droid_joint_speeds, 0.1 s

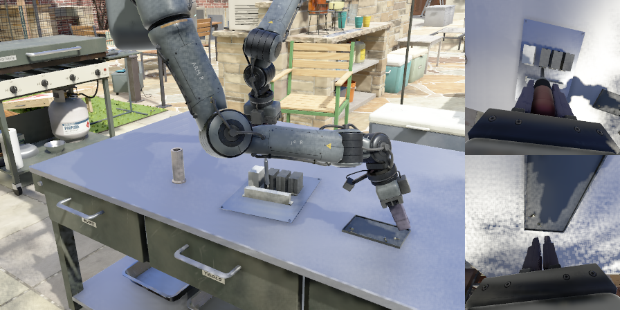R joints 19 14 -24 70 -11 -62 48, 598 -236 52, 41 -11 -91, 25 97 0, 10. L joints 91 -5 -123 114 -69 -12 93, 275 24 179, 7 15 -99, 91 -42 0, 34. Torso joints 539. Base. Camera 212 -1180 601, -2 93 -36, 100 1 -3

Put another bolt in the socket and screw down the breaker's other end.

[0.06, -0.05, -0.01, -0.20, 0.04, 0.10, 0.01, 0.89, 0.01, 0.01, 0.00, -0.01, 0.00, 0.00, -0.02, 0.89, 0.000, 0.000, 0.000, 0.00]
